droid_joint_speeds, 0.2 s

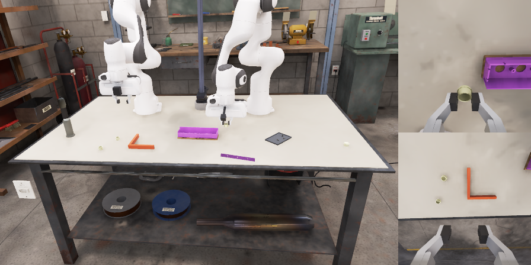R joints 4 -8 2 144 1 44 7, 509 -315 230, -1 0 -100, 4 100 0, 40. L joints 16 9 10 153 -6 18 27, 430 174 85, 0 1 -100, -8 -100 -1, 20. Camera 1770 240 674, -89 -14 -43, -13 99 -5

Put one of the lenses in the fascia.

[-0.12, 0.15, -0.14, 0.35, -0.02, -0.53, -0.17, 0.50, 0.20, 0.06, 0.17, -0.31, 0.09, 0.27, 0.24, 1.00]
